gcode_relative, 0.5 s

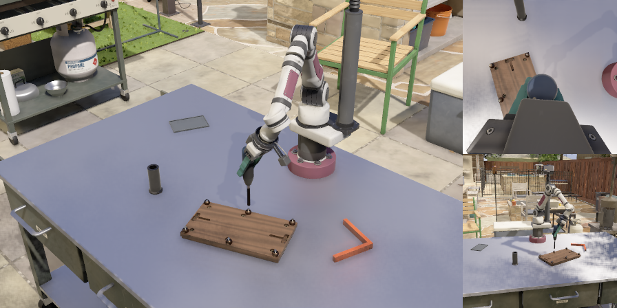R 376 52 186, 0 -50 -87, -100 1 0, 34. Camera 1370 1070 1114, -58 -63 -52, -72 69 -3

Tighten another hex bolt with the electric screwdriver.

G91 G1 X0.8 Y-1.0 Z-5.3 A0.0 B0.0 C0.0 S0.0
